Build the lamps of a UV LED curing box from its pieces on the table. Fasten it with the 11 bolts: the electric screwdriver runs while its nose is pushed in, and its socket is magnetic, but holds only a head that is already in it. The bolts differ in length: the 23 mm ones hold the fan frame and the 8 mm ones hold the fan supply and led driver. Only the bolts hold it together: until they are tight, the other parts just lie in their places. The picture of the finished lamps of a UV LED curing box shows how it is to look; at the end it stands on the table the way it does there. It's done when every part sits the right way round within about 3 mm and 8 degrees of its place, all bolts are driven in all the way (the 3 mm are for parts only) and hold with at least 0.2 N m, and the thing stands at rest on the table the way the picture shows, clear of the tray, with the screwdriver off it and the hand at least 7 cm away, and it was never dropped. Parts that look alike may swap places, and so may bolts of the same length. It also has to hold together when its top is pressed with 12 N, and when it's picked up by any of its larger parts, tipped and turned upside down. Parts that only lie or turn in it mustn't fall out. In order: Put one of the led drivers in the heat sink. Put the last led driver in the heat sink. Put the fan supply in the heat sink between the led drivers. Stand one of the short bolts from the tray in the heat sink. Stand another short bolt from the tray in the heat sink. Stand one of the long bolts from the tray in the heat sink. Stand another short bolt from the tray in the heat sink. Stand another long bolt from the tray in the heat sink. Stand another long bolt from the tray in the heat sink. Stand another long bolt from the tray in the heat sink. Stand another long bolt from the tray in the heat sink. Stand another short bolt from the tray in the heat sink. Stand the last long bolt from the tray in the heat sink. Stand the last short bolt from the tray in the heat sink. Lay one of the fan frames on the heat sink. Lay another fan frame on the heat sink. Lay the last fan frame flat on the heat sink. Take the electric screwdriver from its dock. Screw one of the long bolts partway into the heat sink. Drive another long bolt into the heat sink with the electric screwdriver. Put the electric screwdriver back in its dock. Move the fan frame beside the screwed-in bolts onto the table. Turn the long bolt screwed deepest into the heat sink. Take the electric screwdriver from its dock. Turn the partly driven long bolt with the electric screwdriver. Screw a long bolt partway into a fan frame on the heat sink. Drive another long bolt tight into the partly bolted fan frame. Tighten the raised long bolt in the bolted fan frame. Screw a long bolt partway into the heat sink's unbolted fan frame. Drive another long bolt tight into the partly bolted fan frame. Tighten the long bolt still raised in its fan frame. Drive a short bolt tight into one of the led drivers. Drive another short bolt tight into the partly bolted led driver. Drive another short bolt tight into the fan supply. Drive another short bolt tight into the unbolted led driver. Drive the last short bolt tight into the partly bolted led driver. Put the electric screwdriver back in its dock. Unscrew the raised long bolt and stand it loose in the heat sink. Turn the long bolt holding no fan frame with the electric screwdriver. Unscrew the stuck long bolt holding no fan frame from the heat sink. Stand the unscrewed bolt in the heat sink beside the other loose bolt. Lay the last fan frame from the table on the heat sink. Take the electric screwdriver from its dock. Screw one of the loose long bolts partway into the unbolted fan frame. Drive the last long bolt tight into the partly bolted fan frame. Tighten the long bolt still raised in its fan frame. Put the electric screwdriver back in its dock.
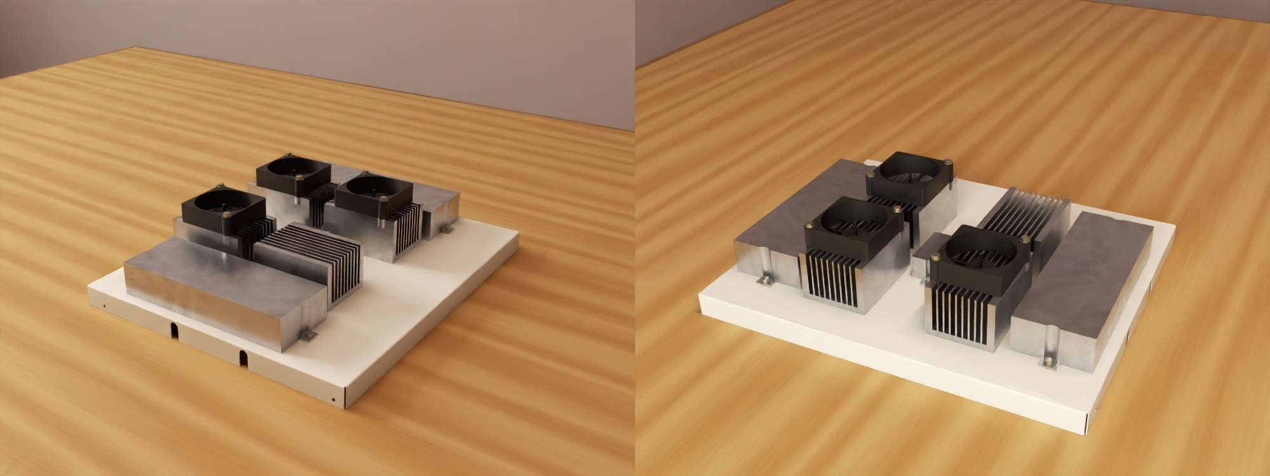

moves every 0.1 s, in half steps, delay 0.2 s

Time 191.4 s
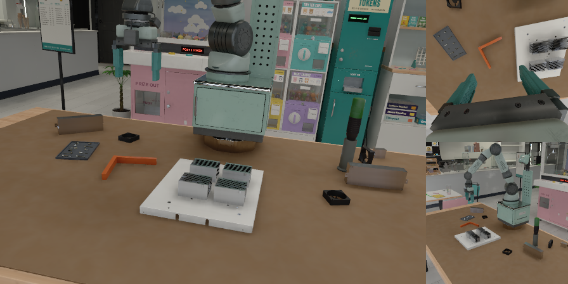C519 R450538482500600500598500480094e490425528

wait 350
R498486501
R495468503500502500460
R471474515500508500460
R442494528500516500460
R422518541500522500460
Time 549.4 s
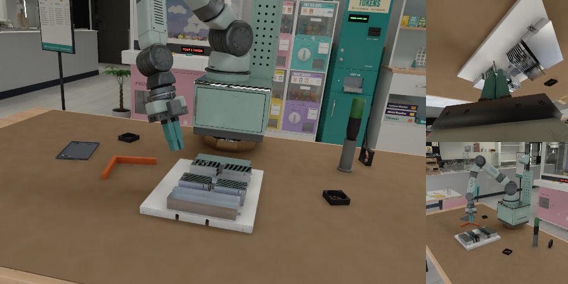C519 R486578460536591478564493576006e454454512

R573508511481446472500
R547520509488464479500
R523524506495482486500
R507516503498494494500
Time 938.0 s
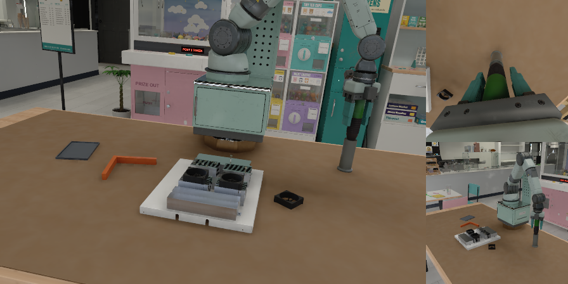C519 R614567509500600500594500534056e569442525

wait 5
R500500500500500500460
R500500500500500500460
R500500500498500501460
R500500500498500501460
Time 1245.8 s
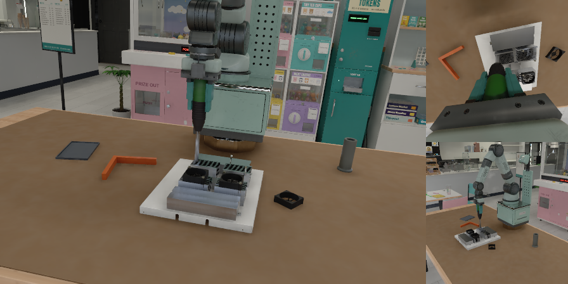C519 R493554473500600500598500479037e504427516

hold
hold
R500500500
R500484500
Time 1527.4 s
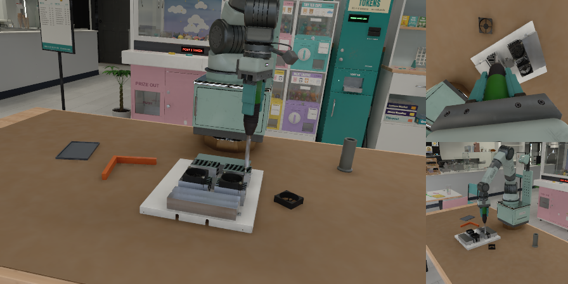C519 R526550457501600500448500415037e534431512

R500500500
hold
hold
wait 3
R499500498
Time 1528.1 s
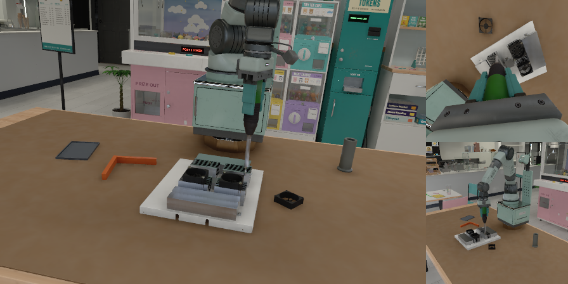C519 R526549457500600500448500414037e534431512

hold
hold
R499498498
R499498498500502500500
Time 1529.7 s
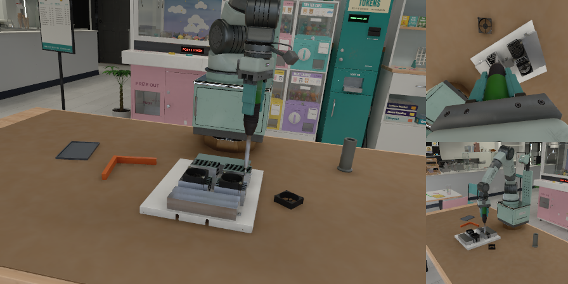C519 R526549457500600500447500415037e535431512

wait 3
R500500500500496500500
R500500500500490500500
R500500500500486500500
R500500500500482500500
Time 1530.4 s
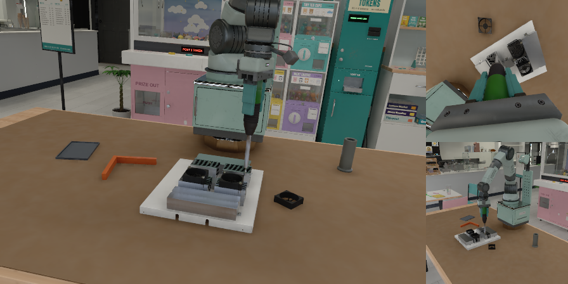C519 R526549456500600500449500414037e535431512

R500498500500482500500
R500500500500486500500
R500500500500492500500
hold
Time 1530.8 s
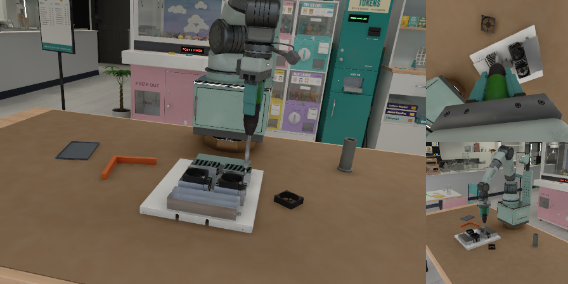C519 R526549456500600500460500408037e534431512

hold
hold
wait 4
R500500500500496500500
R500498500500490500500
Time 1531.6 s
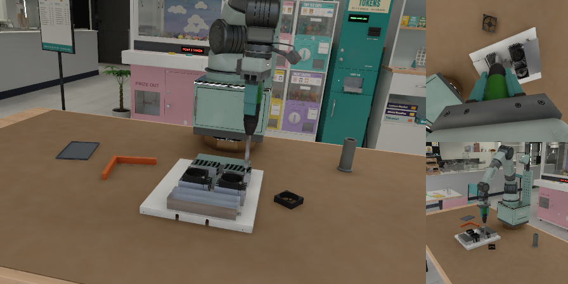C519 R526549456500600500462500408037e533431512

R500498500500484500500
R500500500500482500500
R500500500500484500500
R500500500500488500500
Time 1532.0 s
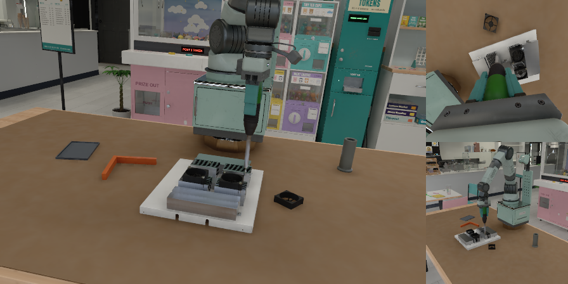C519 R526549457500600500469500405037e533431512

R500498500
R500498500500498500500
hold
hold
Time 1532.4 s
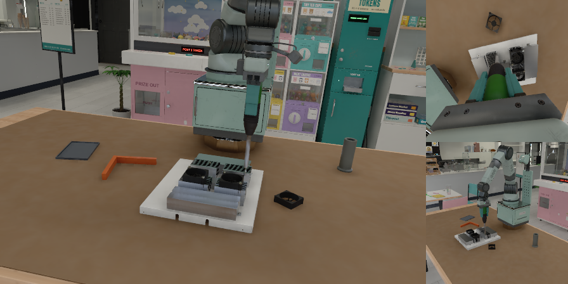C519 R526549457500600500476500403037e532431512

hold
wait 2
R500498500500498500500
R500500500500494500500
R500500500500490500500
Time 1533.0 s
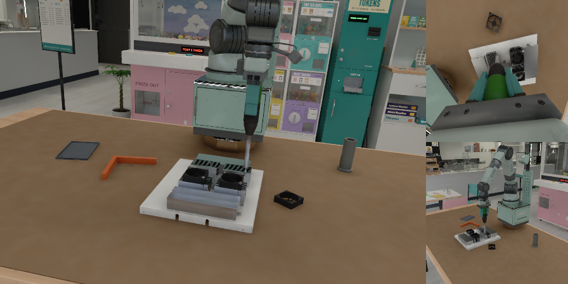C519 R526549457500600500476500403037e532431512

R500500500500484500500
R500498500500482500500
R498500501500484500500
R500500500500488500500
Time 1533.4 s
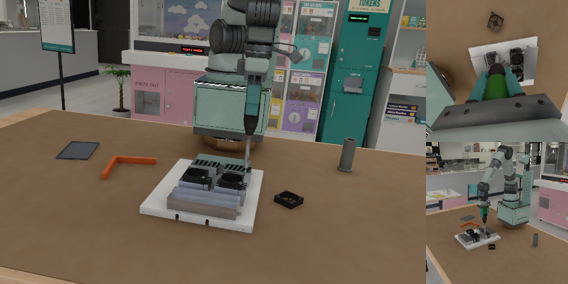C519 R526549457500600500485500401037e531431512

hold
R500498500
hold
hold
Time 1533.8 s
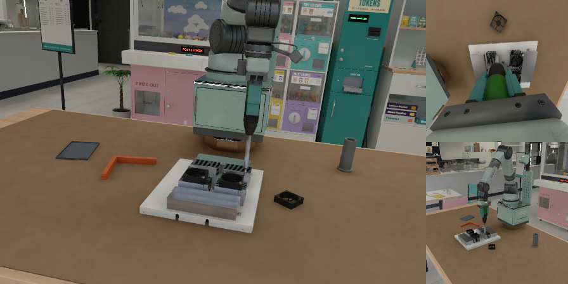C519 R526549457500600500492500400037e531431512

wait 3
R500500500500498500500
R500500500500494500500
R500500500500488500500
R500498500500482500500
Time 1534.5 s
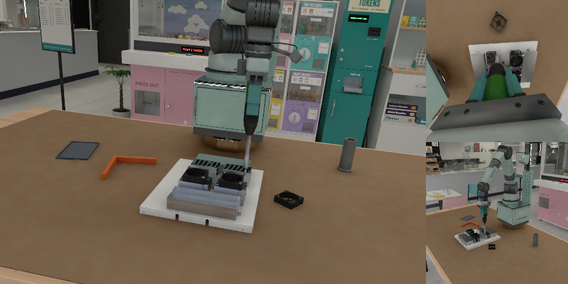C519 R526549457500600500493500400037e531430512

R500500500500480500500
R500500500500484500500
R500500500500490500500
R500498500
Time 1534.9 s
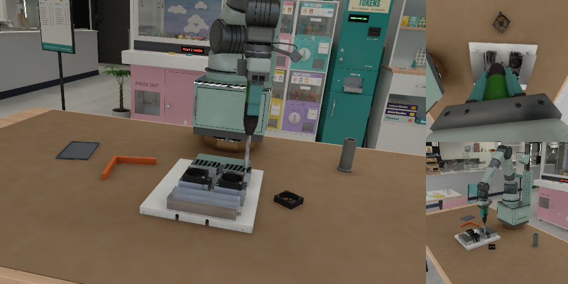C519 R526549457500600500505500400037e530430511

hold
hold
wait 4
R500498500500498500500
R500500500500494500500
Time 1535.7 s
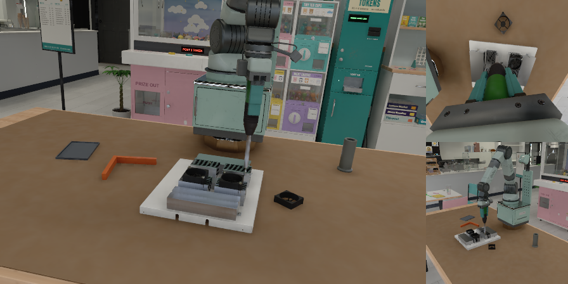C519 R526549457500600500508500400037e530430511

R500500500500490500500
R500500500500484500500
R500500500500482500500
R500500500500484500500
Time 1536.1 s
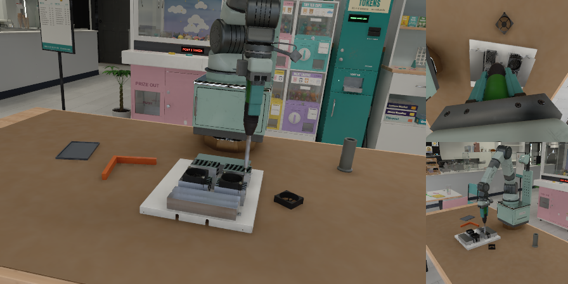C519 R526550457500600500515500401037e529430511

R500498500500488500500
R500498500
hold
hold
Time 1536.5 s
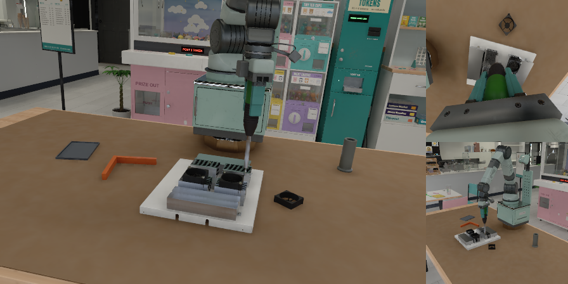C519 R526550457500600500523500403037e528430511

hold
hold
hold
hold
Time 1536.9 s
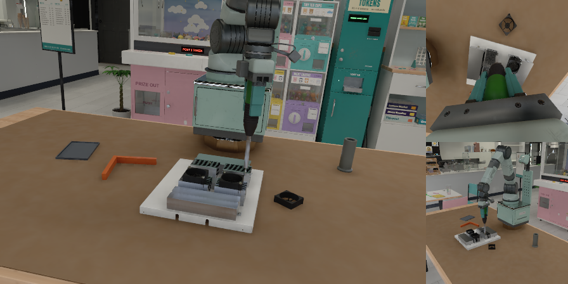C519 R526550457500600500523500403037e528430511

hold
R500498500500496500500
R500498500500492500500
R500498500500490500500
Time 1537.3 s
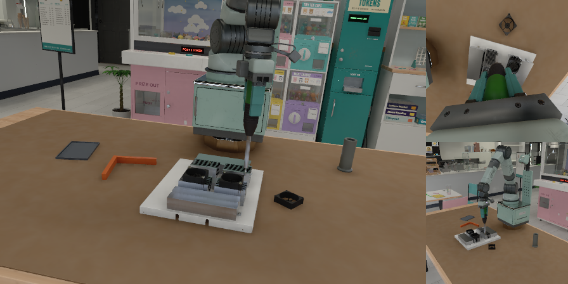C519 R526550457500600500524500403037e528430511

R500498500500488500500
R500498500500484500500
R499498498500482500500
R497496499500482500500
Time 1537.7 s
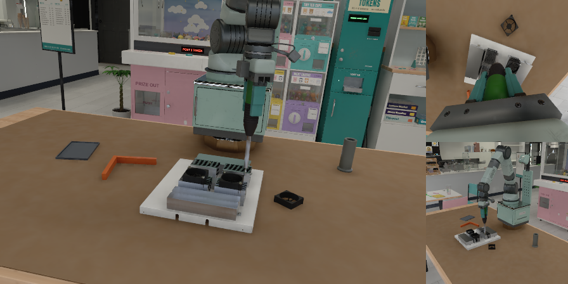C519 R526550457500600500533500405037e528430511

R498496501500482500500
R498496501498482501500
R500496500498482501500
R499496498500482500500
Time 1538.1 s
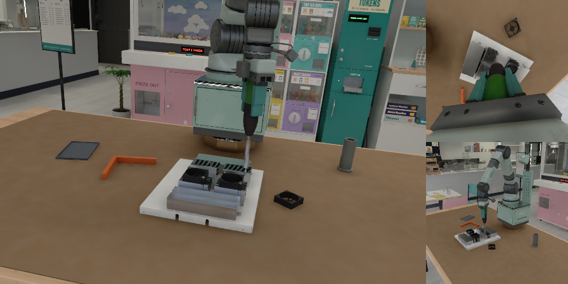C519 R526550457500600500545499410037e526430511

R499496498501482502500
R500496500500480500500
R500498500498480501500
R500498500498482501500
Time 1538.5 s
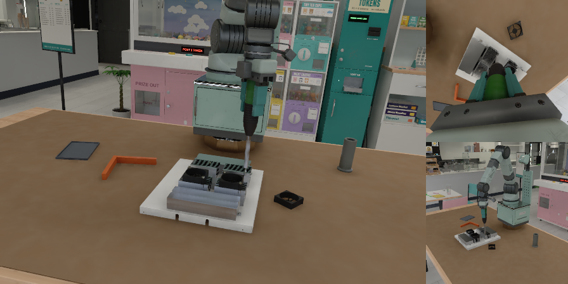C519 R526550457501600500556500417037e525430511

R500498500500484500500
R500498500500486500500
R502498499500488500500
R502498499498490501500
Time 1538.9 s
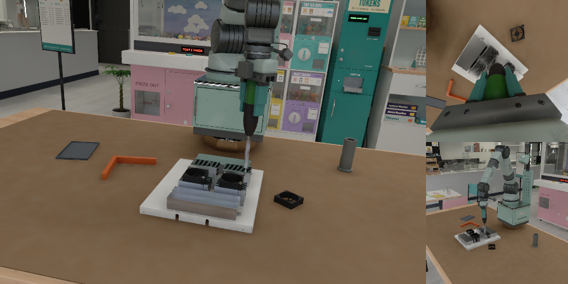C519 R526550457501600500565499424037e525430511

hold
R500498500500498500500
hold
hold
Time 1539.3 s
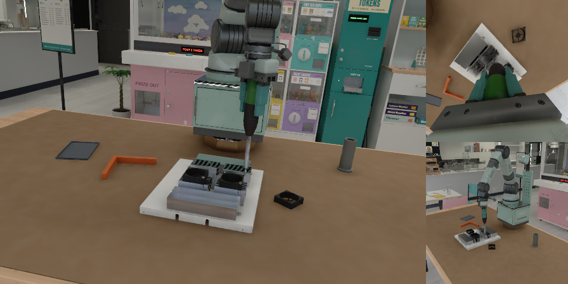C519 R526550457500600500569500427037e525430511

hold
hold
hold
hold
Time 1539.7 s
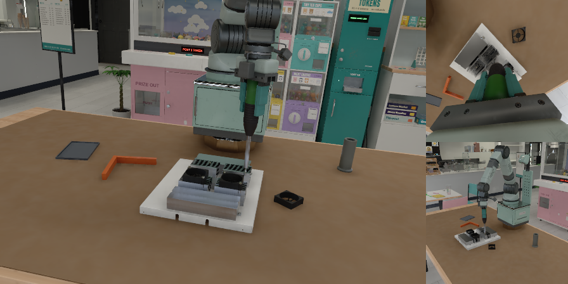C519 R526550457500600500569500427037e524430511

hold
R500498500500498500500
R500498500500496500500
R500498500500492500500
R500498500500490500500
R500498500500486500500
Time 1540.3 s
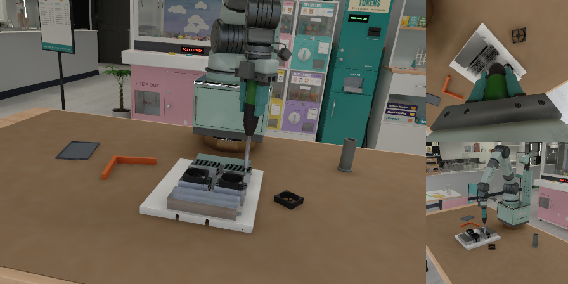C519 R526550457500600500571500429037e524430511

R500498500500484500500
R500498500500482500500
R500498500500482500500
R500498500500482500500
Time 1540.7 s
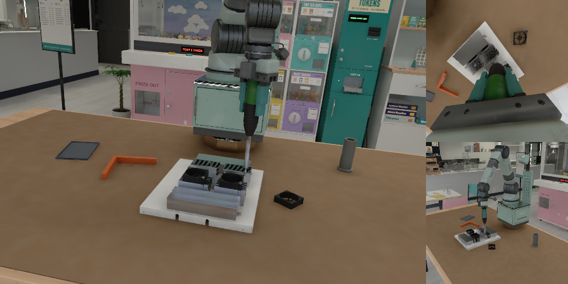C519 R526550457500600500578500437037e524430510

R500498500500482500500
R500498500500480500500
R500498500500480500500
R500498500500482500500
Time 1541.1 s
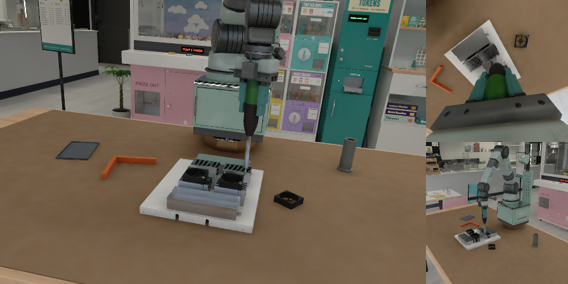C519 R526550457500600500586500448037e523430510

R500498500500482500500
R500498500500482500500
R500498500500482500500
R500498500500484500500
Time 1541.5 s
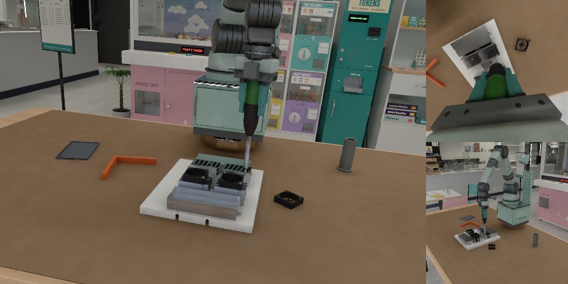C519 R526550457500600500592500460037e522430510

R500498500500486500500
R500498500500490500500
R500498500500492500500
hold
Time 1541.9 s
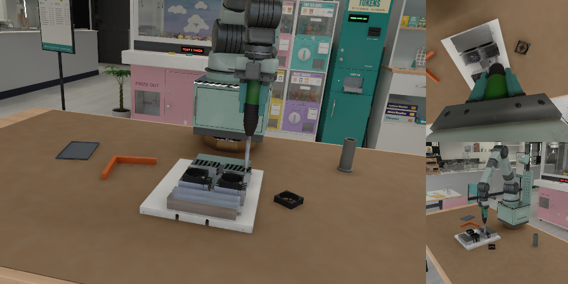C519 R526550457500600500595500469037e521430510

hold
hold
hold
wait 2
R500498500500498500500
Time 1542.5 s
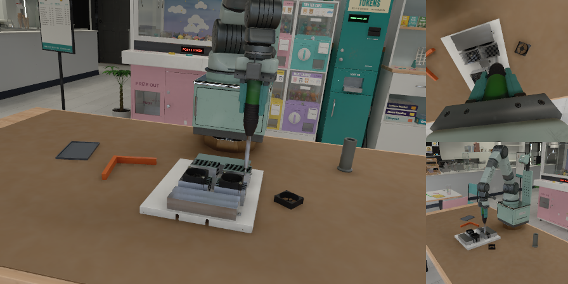C519 R526550457500600500596500471037e521430510

R500498500500494500500
R500498500500492500500
R500498500500490500500
R500498500500486500500
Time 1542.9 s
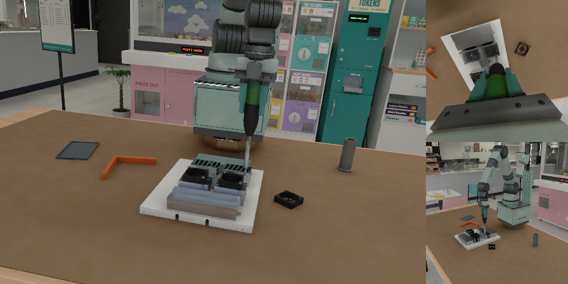C519 R526550457500600500597500474037e521430510

R500498500500482500500
R500498500500482500500
R500498500500482500500
R500498500500482500500
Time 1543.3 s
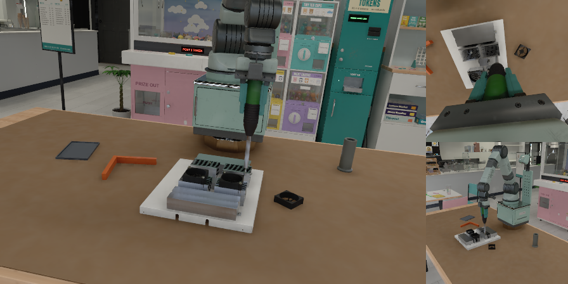C519 R526550457500600500599500485037e520430510

R500498500500482500500
R500496500500482500500
R500496500500480500500
R500496500500482500500
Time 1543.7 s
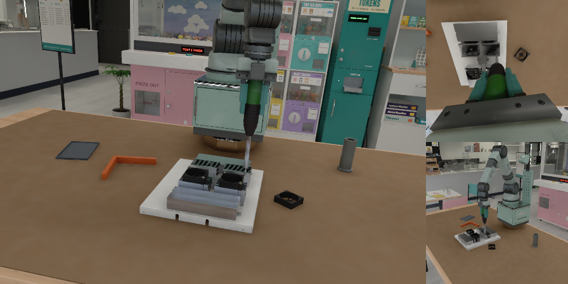C519 R526550457500600500600500498037e519430510

R500496500500482500500
R500496500500482500500
R501498497500482500500
R499498498500484500500
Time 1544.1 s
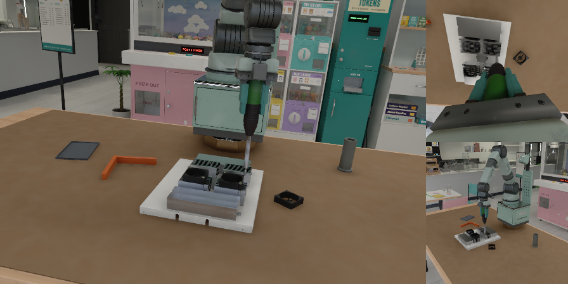C519 R526550457500600500599500511037e518430510

R500498500499486498500
R500498500499490498500
R500498500500492500500
hold
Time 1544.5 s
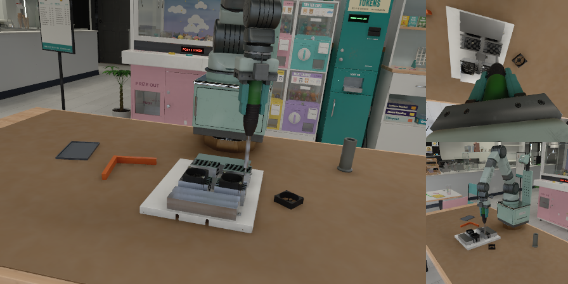C519 R526550457500600500598500521037e517430510

hold
hold
hold
hold
